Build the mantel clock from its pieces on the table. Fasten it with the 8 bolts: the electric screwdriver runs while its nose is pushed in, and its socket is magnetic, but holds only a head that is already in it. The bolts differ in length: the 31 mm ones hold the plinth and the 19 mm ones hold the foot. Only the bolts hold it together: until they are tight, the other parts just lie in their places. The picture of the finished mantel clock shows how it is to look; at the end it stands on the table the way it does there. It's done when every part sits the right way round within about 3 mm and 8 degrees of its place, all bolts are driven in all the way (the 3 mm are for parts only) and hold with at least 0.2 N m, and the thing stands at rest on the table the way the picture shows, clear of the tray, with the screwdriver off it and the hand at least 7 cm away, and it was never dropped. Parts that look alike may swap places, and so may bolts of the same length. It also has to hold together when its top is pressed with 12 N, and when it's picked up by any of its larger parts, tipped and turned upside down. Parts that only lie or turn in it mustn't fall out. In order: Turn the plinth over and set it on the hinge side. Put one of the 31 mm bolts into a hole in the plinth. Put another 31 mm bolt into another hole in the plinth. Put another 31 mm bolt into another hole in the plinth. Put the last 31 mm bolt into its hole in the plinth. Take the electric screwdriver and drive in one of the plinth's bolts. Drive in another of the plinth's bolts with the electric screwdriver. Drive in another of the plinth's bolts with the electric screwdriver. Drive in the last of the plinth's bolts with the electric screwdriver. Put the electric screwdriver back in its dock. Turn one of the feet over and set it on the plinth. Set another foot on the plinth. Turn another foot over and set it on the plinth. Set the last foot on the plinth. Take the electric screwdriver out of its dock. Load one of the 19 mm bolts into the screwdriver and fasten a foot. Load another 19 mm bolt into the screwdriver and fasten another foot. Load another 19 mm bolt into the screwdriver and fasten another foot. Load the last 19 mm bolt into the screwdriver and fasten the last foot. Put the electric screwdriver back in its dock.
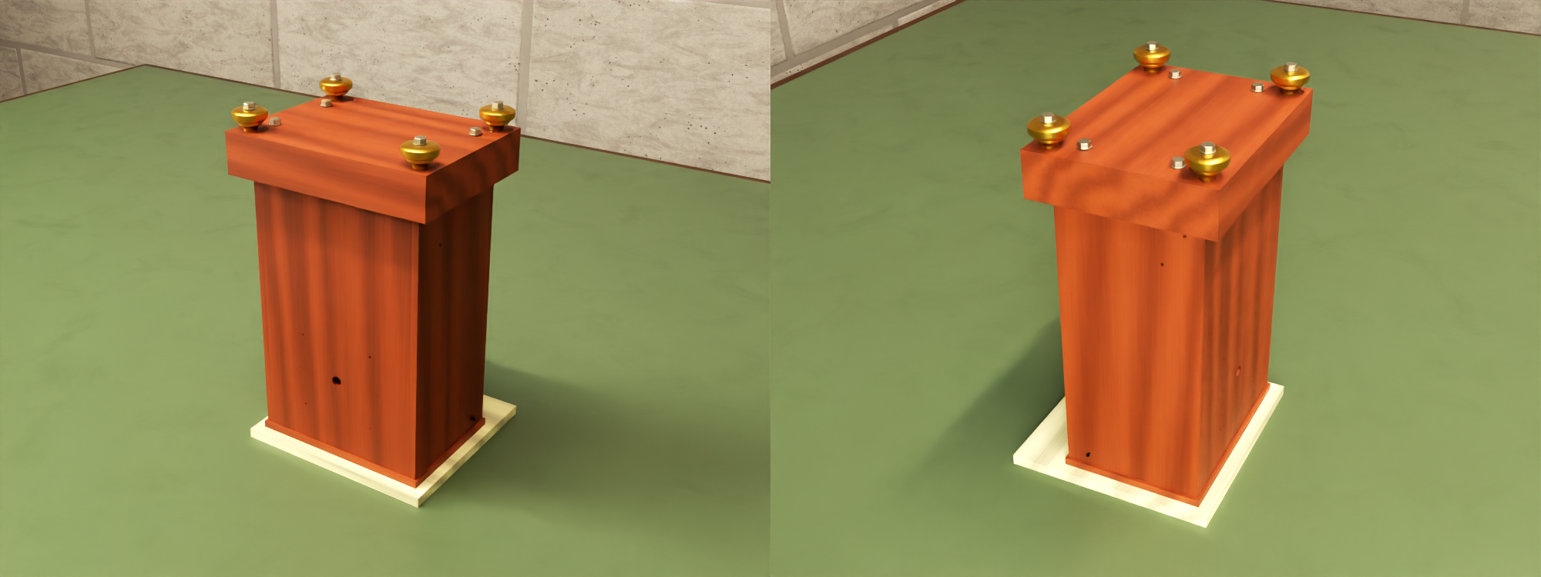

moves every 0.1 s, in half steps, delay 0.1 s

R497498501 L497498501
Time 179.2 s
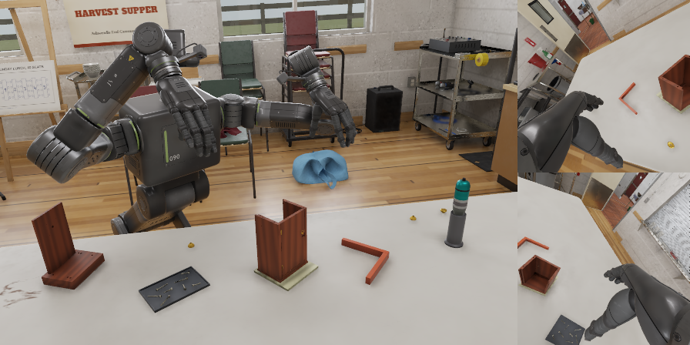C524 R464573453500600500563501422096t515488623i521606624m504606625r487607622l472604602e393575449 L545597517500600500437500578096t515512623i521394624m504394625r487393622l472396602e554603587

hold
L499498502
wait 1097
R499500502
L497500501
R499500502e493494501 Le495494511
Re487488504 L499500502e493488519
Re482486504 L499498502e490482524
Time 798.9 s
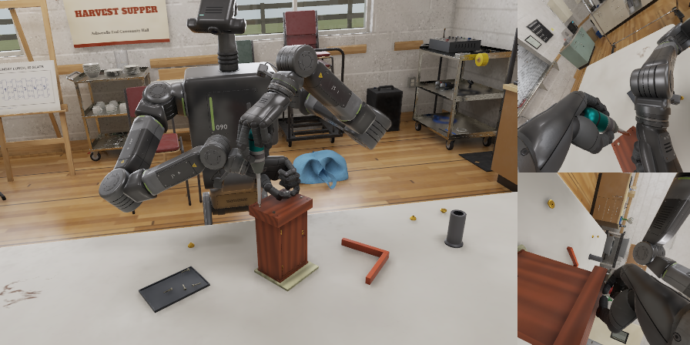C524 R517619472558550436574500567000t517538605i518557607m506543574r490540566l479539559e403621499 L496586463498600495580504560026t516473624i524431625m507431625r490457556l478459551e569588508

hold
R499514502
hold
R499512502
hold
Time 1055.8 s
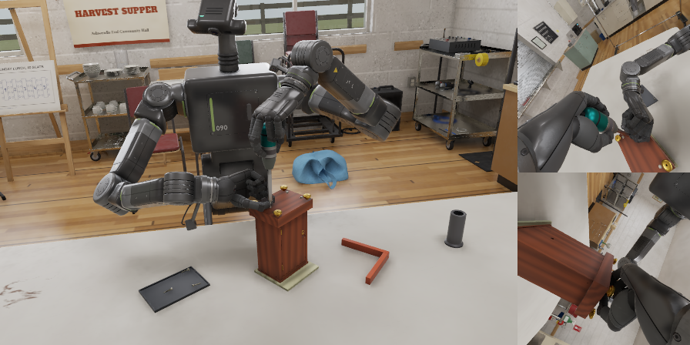C524 R504617460587520454547500588000t518540606i519553607m506545563r489543556l478542551e395626505 L503583462495600494577508564027t515472624i524431625m506429625r490457556l478458551e577583512

L496498503500468500500i498506499
L498496504500468500500t502484495
L498496504500468500500
L498498504500468500500
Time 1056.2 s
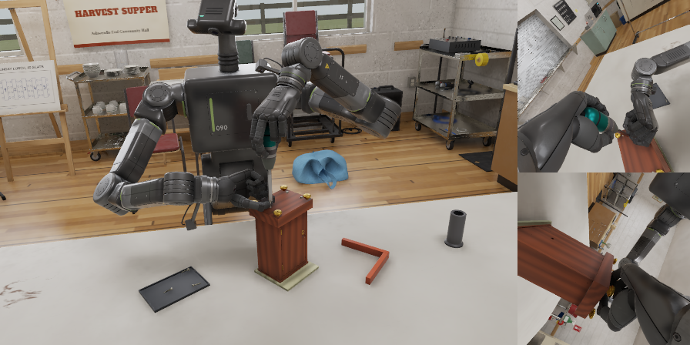C524 R504617460587520454547500588000t518541606i519553607m506545563r489543556l478542551e395626505 L503583462496600494559508580027t516472624i523430625m506429625r490457556l478458551e577582512

L496498503500468500500
L497496501500474500500t500484496
Lt500484495
L501498503498506499500
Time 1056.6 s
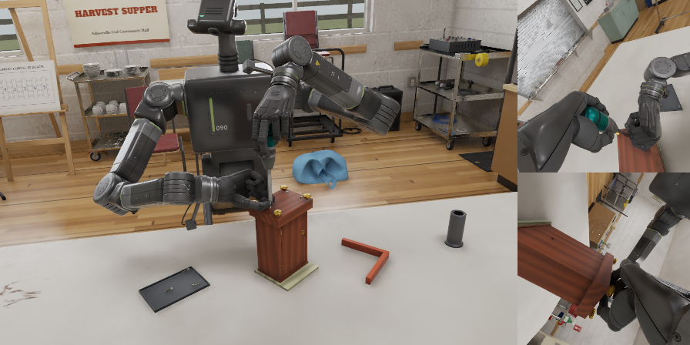C524 R504617460587520454547500588000t518541606i519553607m506545563r489543556l478542551e395626505 L502583462497600493541508591027t516472624i523430625m506429625r490457556l478458551e576580511

L503498504498524499500
L503496504500534500500i500507499
L502496501500536500500
L502496501500538500500
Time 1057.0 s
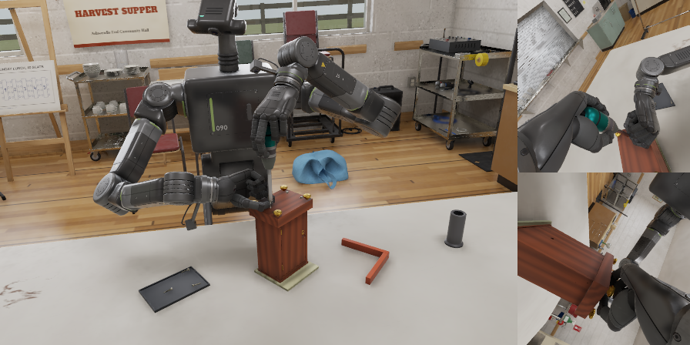C524 R504617460587520454547500588000t518541606i519553607m506545563r489543556l478542551e395626505 L503583462496600493557508582027t516472624i523430625m506429625r490457556l478458551e577581512

L501498503500538500500
L501496503499538502500t499484495
L502496501499536502500
L500498500500528500500
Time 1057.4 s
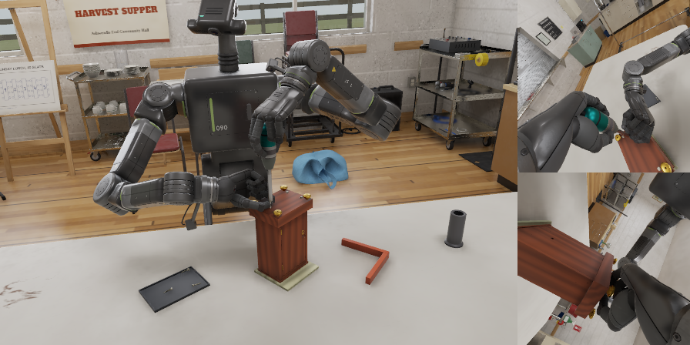C524 R504617460587520454547500588000t518541606i519553607m506545563r489543556l478542551e395626505 L503583461494600494579508560027t515472624i524430626m506429625r490457556l478458551e577584512

L499498502500514500500
hold
L501498503t501484496
L501500503
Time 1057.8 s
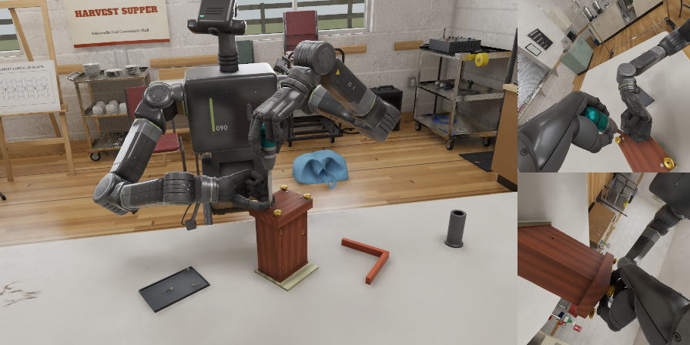C524 R504617460587520454547500588000t518541606i519553607m506545563r489543556l478542551e395626505 L503583461494600495583508555027t515472624i524430626m506429625r490457556l478458551e576584512

hold
Lt501484495
L499498502
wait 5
Lt502484495
hold
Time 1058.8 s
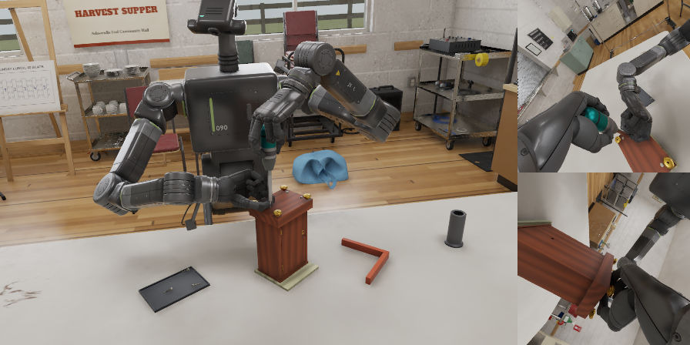C524 R504617460587520454547500588000t518541606i519553607m506545563r489543556l478542551e395626505 L503583461494600495583508555027t515472624i524430626m506429625r490457556l478458551e576584512

hold
hold
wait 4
Lm501509497
hold
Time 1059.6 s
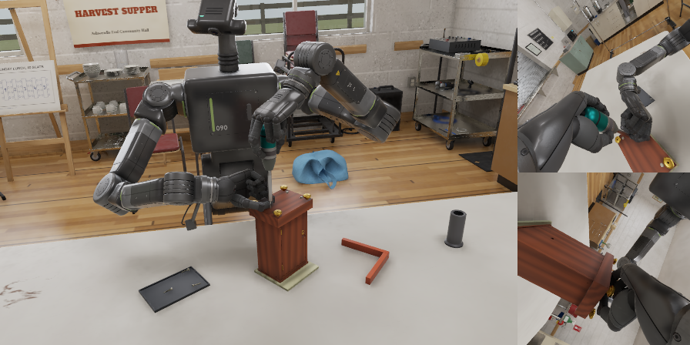C524 R504617460587520454547500588000t518541606i519553607m506545563r489543556l478542551e395626505 L503583461494600495583508555027t516472624i524430626m506429625r490457556l478458551e576584512

hold
hold
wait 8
Lm499509497
hold
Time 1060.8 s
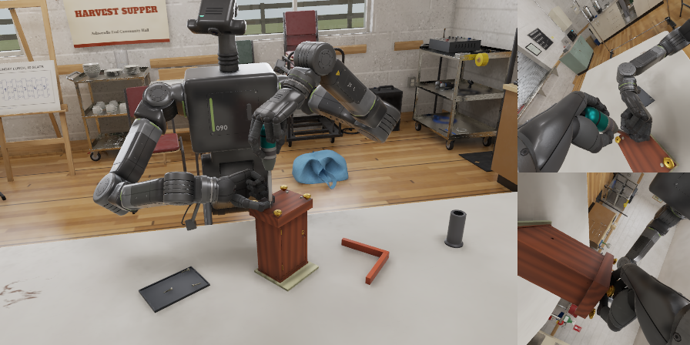C524 R504617460587520454547500588000t518541606i519553607m506545563r489543556l478542551e395626505 L503583461494600495583508555027t516472624i524430626m507429625r490457556l478458551e576584512

hold
Ri500496498
Rt500504498i500497499
Rt500503498r500501500
Ri500498499m500500501r500500501l500499501
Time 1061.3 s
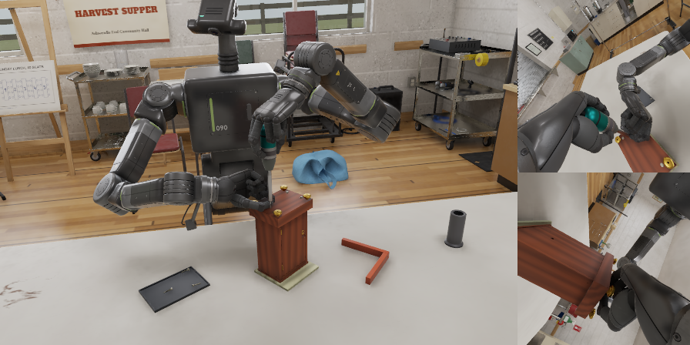C524 R504617460587520454547500588000t518540606i519553608m506545563r490543556l478542551e395626505 L503583461494600495583508555027t516472624i524430626m506429625r490457556l478458551e576584512

Rt500502498
Rm500500502r500499502
Rl501500501
Rt500502499i500499499m500500502l501500501
Rr500500501l501499502
Rm500499502r500500501 L498494504
Rr500500501 L499490502
L499486502e501486498
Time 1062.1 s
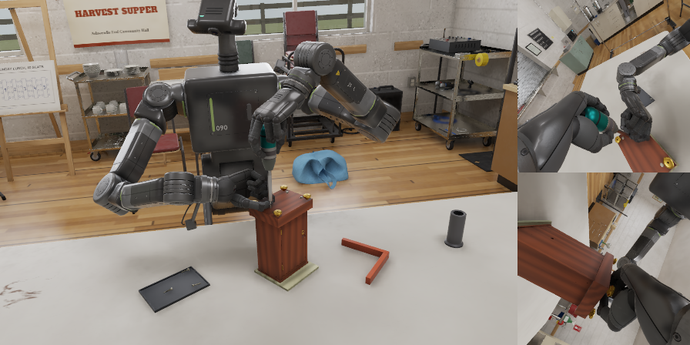C524 R504617460587520454547500588000t518540605i519554607m506544565r490542558l479540553e395626505 L503583461494600495583508555027t516472624i524430626m506429625r490457556l478458551e576584512

L501480503
L501478503
L498476504
Ri500498499 L498478504
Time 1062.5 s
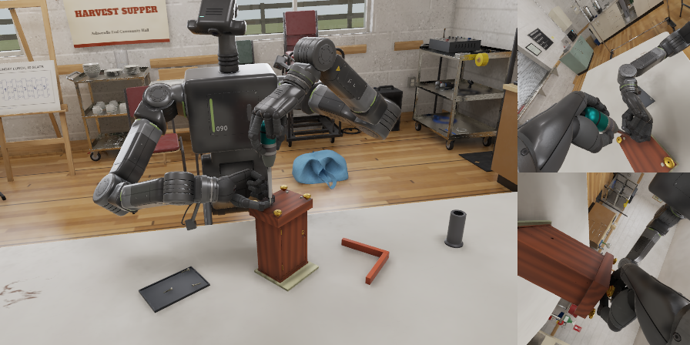C524 R504617460587520454547500588000t517541605i519554607m506544566r490542559l479540554e395626505 L503580461494600495583508555027t516472624i524430626m506429625r490457556l478458551e576581511

R499500502 L501482503
L501486503
hold
L499494502
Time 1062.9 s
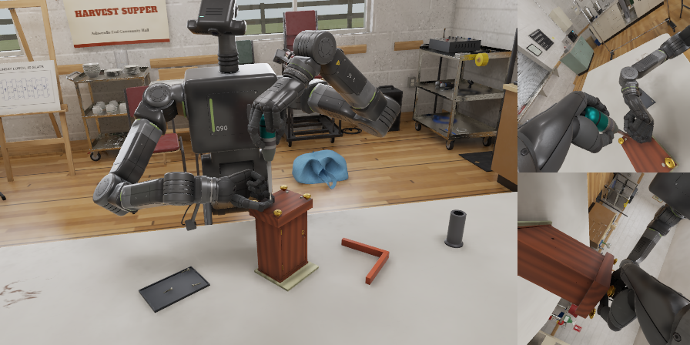C524 R504617460587520454547500588000t518541605i519553607m506544566r490542559l479540554e395627505 L503577461494600495583508555027t516472624i524430626m506429625r490457556l478458551e576580511

hold
hold
hold
Rm500500501r500500501
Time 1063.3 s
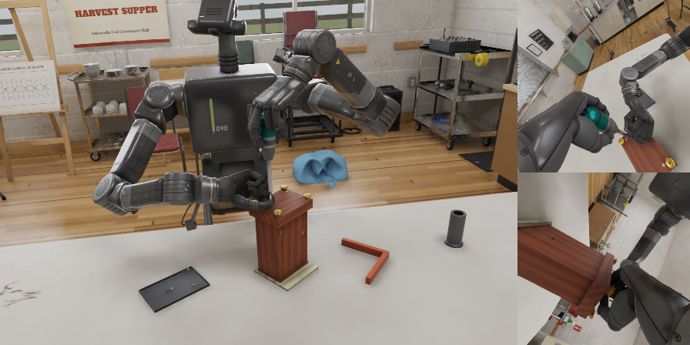C524 R504617460587520454547500588000t518541605i519553607m506544566r490542559l479540554e395627505 L503577461494600495583508555027t516472624i524430626m506429625r490457556l478458551e576580511

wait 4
Lt500484496
hold
hold
hold
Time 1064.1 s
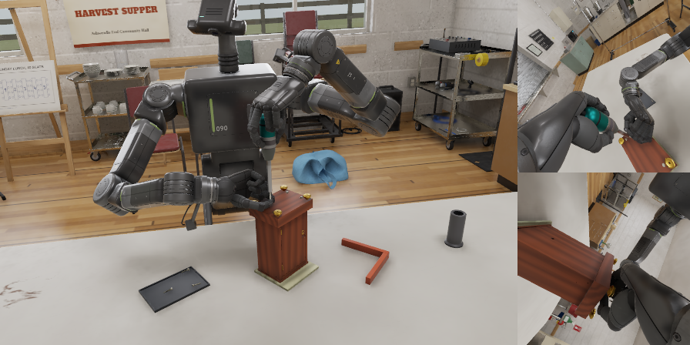C524 R504617460587520454547500588000t518541605i519553607m506543567r490542560l479540554e395627505 L503577461494600495583508555027t516472624i524430626m506429625r490457556l478458551e576580511

Lt501484495
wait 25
Li498507498
hold
hold
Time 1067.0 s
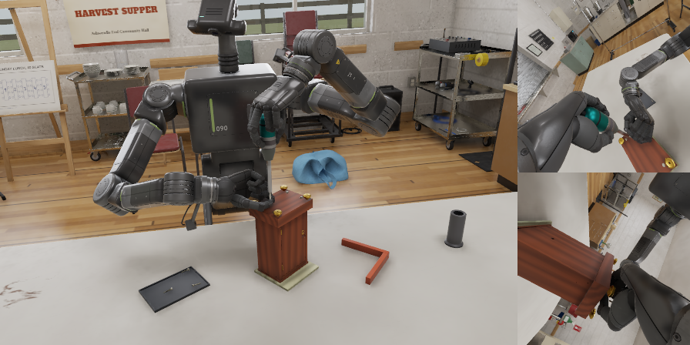C524 R504617460587520454547500588000t518541605i519553607m506543567r490542560l479540554e395627505 L503577461494600495583508555027t515472624i524430626m506429625r490457556l478458551e576580511

hold
hold
hold
R498496504 L498494504
R495490504 L498488504
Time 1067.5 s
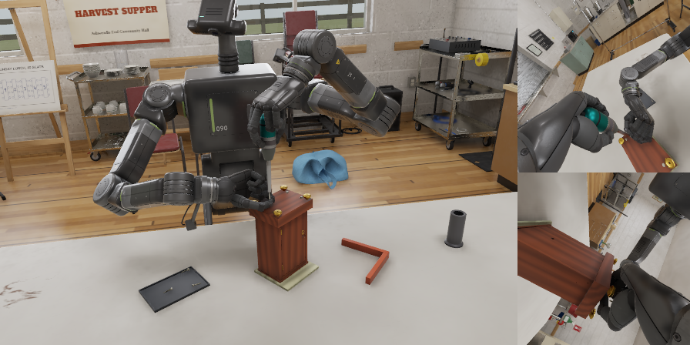C524 R504617460587520454547500588000t518541605i519553607m506543567r490542560l479540554e395627505 L503577461494600495583508555027t515472624i523430625m506429625r490457556l478458551e576580511

R495482506501498503500 L504480505
R500474513504494509500 L518472509
R512474520508488520500 L538470517501498498500
R535484524513480536500t500499501i500501500m500500502r500500502l500500502 L566476529503494499500
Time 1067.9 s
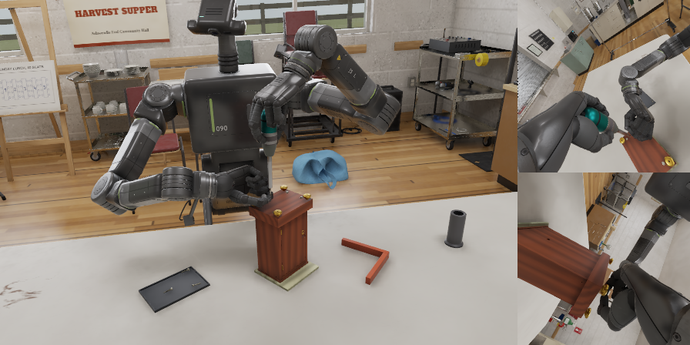C524 R503614461587523456545500589000t518541605i519553607m506543567r490542560l479540554e394624503 L504574462494600495583508555027t515472624i523430625m506429625r490457556l478458551e576578511

R546498524516476540500t500497501i500503501r500500503l500499504 L583490536502492501500
R537514516513482531500t500496501m500498504r500498506 L584508534502494501500
R518522509507492517500m500499504r500498504l500500503 L562520527502496501500
R502516505i499501500r500499503l500500502 L532528516
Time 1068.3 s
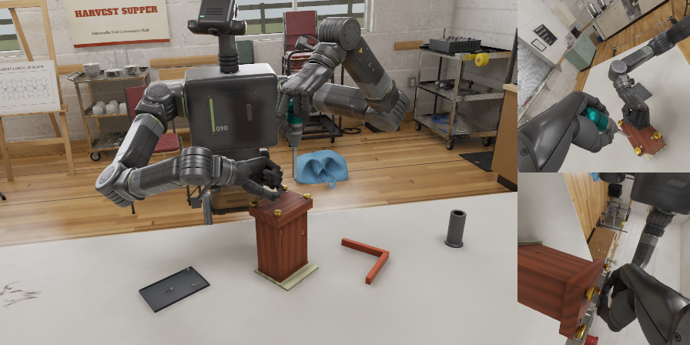C524 R511615466583548472532500595000t517539606i519555608m506543569r490541563l479539557e404614493 L520573468494600496580507559027t515472624i523430625m506429625r490457556l478458551e586579519

R495508502500498500500 L511526510501498498500
Rm500501502 L500516504
R499498502500500500500 L499508502
L499502502
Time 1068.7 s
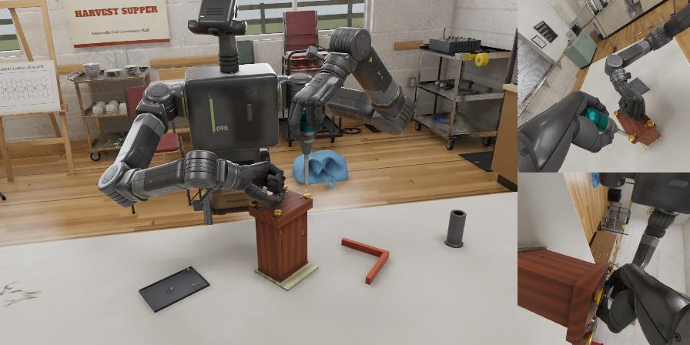C524 R511618466582550474530500595000t517538606i518557608m506542572r490540566l478539559e405614493 L525578470494600496579507561027t515472624i523430625m506429625r490457556l478458551e591584523

Rm500501501 Lt500484495
hold
hold
hold
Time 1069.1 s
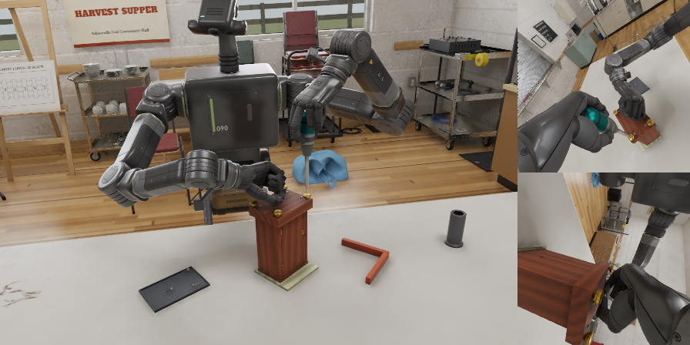C524 R511618466582551474530500595000t517537606i518557608m506543574r490540566l478539559e405614493 L525579470494600496579507561027t515472624i523430625m506429625r490457556l478458551e591584524

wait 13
Li500506498
hold
Li500506499
hold
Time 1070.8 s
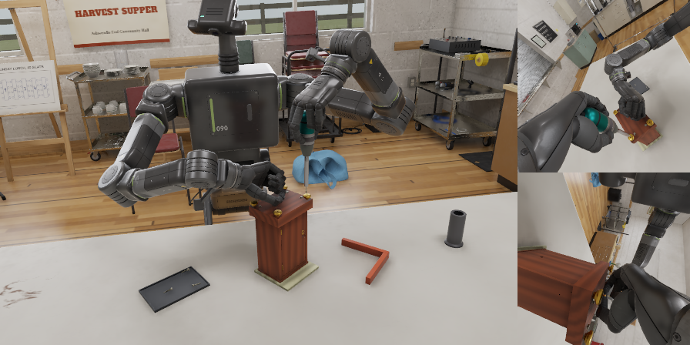C524 R511618466582551474530500595000t517537606i518557608m506543574r490540566l478539559e405614493 L525579470494600497579507561027t515472624i523430625m506429625r490457556l478458551e591584524

hold
hold
hold
Lt501484495
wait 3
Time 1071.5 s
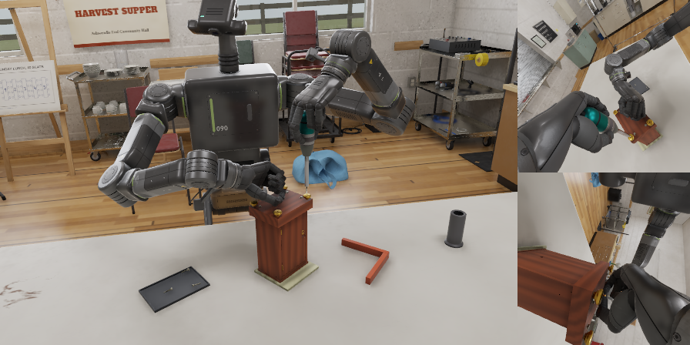C524 R511618466582551474530500595000t517537606i518557608m506543574r490540566l478539559e405614493 L525579470494600497579507561027t515472624i524430625m506429625r490457556l478458551e591584524

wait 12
Lt502484495
hold
hold
hold
Lt500484495
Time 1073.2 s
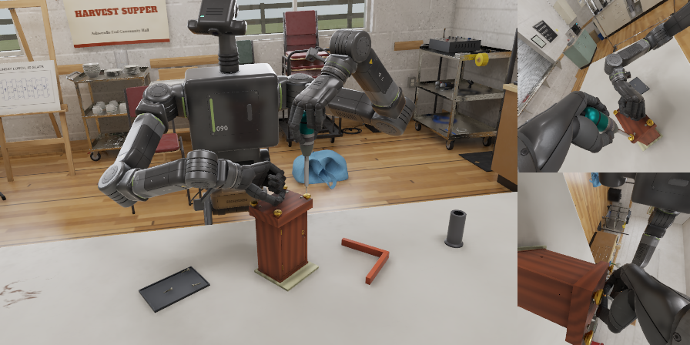C524 R511618466582551474530500595000t517537606i518557608m506543574r490540566l478539559e405614493 L525579470494600497579507561027t516472624i524430625m506429625r490457556l478458551e591584524

L499498502
hold
L501498503
L501498503
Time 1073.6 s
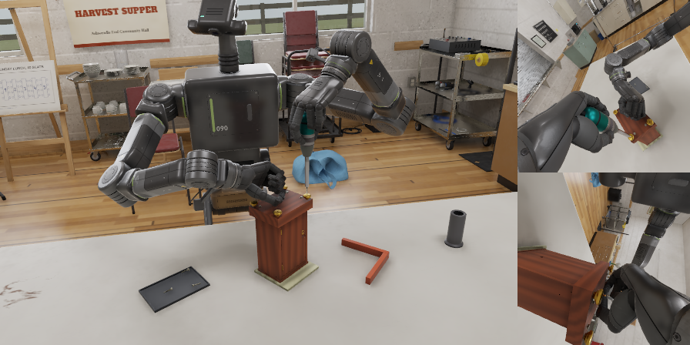C524 R511618466582551474530500595000t517537606i518557608m506543574r490540566l478539559e405614493 L526580470494600497579507561027t516472624i524430625m506429625r490457556l478458551e591584524

L499498502
L497498501
L497500501
hold
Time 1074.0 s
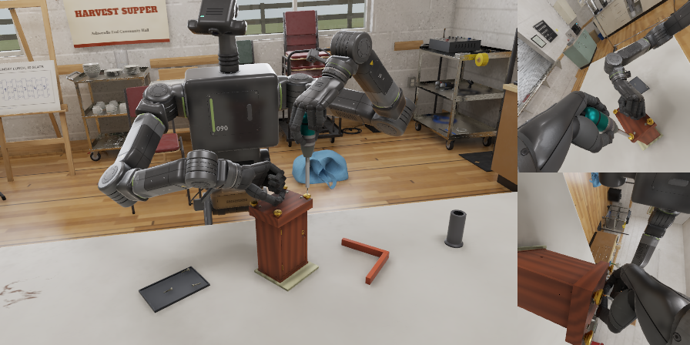C524 R511618466582551474530500595000t517537606i518557608m506543574r490540566l478539559e405614493 L526580470494600497579507561027t516472624i524430625m506429625r490457556l478458551e591585524

L499498502
L499498502
L498500504
L498502504
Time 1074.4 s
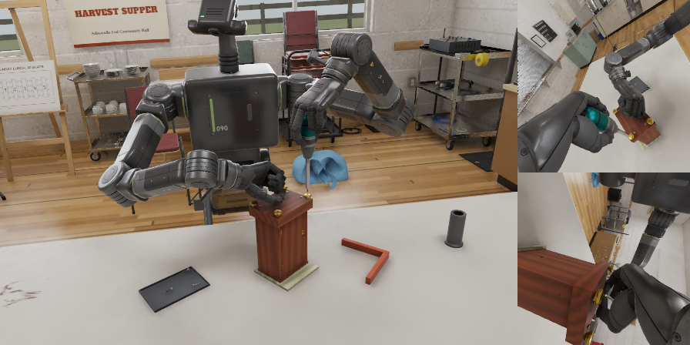C524 R511618466582551474530500595000t517537606i518557608m506543574r490540566l478539559e405614493 L526581470494600497579507561027t516472624i524430625m506429625r490457556l478458551e591585524

L498502504
L498500504
L498500504
L497500501
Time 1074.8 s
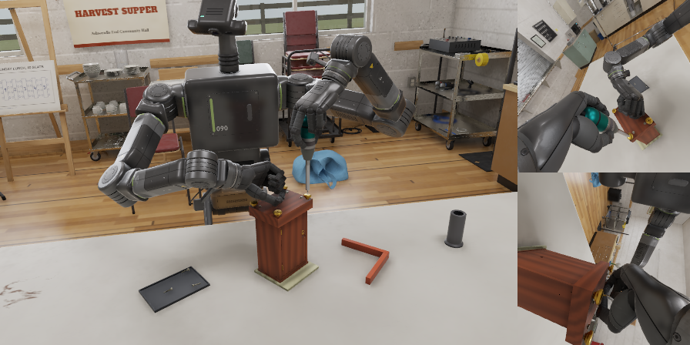C524 R511618466582551474530500595000t517537606i518557608m506543574r490540566l478539559e405614493 L526582470494600496579507561027t516472624i524430625m506429625r490457556l478458551e592586525

L497500501
L497500501
hold
L499498502
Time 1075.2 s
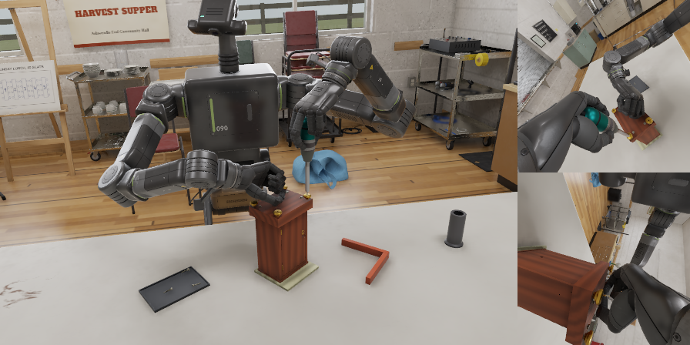C524 R511618466582551474530500595000t517537606i518557608m506543574r490540566l478539559e405614493 L526583470494600497579507561027t516472624i524430625m506429625r490457556l478458551e592586525

L498498504
L498498504t500484495
L498498504
L499498502
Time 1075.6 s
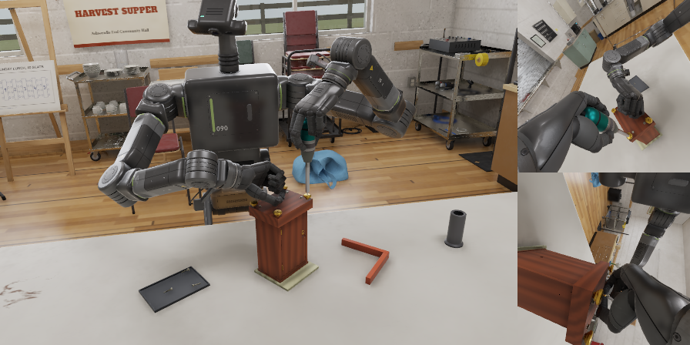C524 R511618466582551474530500595000t517537606i518557608m506543574r490540566l478539559e405614493 L526583470494600496579507561027t516472624i524430625m506429625r490457556l478458551e592587525

L499500502
hold
L498496504
hold
L497496501
hold
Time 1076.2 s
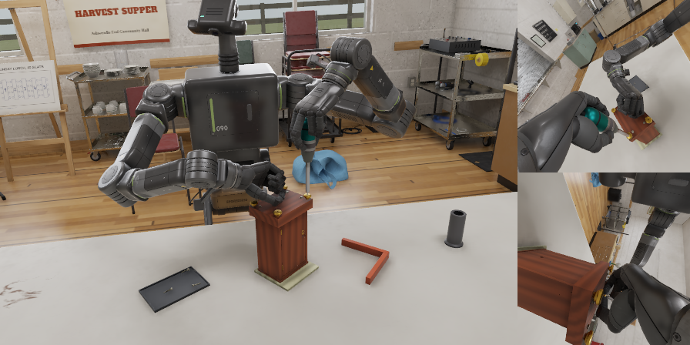C524 R511618466582551474530500595000t517537606i518557608m506543574r490540566l478539559e405614493 L526583470494600497579507561027t516472624i524430625m506429625r490457556l478458551e592587525

hold
hold
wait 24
L498494504
L498492504
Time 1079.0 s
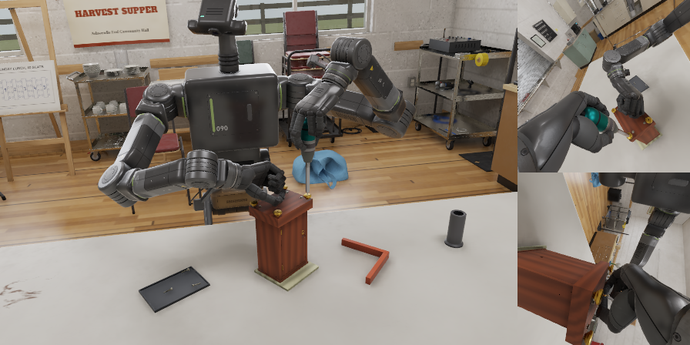C524 R511618466582551474530500595000t517537606i518557608m506543574r490540566l478539559e405614493 L526583470494600497579507561027t516472624i524430625m506429625r490457556l478458551e592587525

L497490501
hold
hold
L496498503
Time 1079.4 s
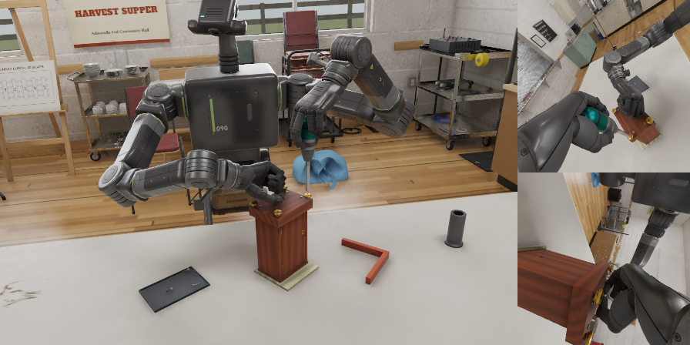C524 R511618466582551474530500595000t517537606i518557608m506543574r490540566l478539559e405614493 L526582470494600497579507561027t516472624i524430625m506429625r490457556l478458551e592586525

hold
Lt500485495
L499498502
L499500502
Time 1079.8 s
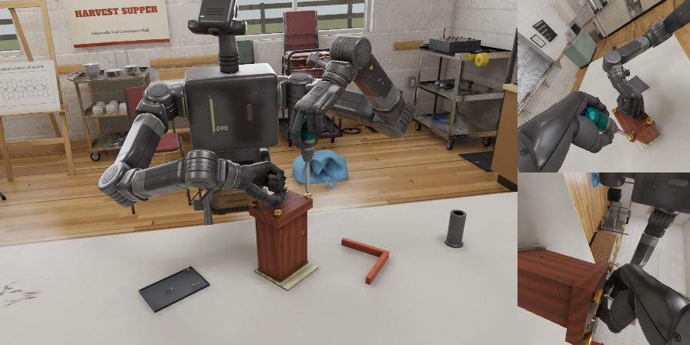C524 R511618466582551474530500595000t517537606i518557608m506543574r490540566l478539559e405614493 L526583470494600497579507561027t515472624i524430625m506429625r490457556l478458551e592586525

hold
L498498504
L496498503t500484496
hold
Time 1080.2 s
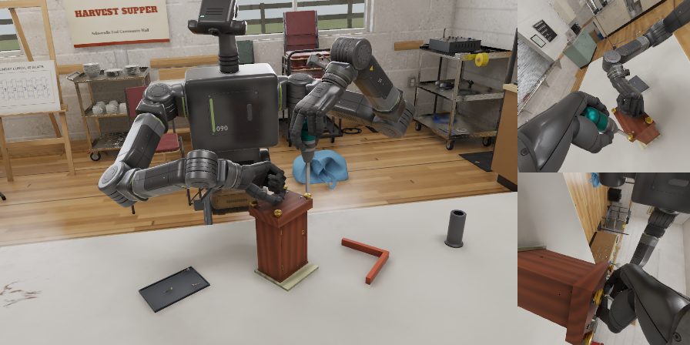C524 R511618466582551474530500595000t517537606i518557608m506543574r490540566l478539559e405614493 L526583470494600496579507561027t515472624i524430625m506429625r490457556l478458551e592587525

L497500501
L499496502
hold
hold
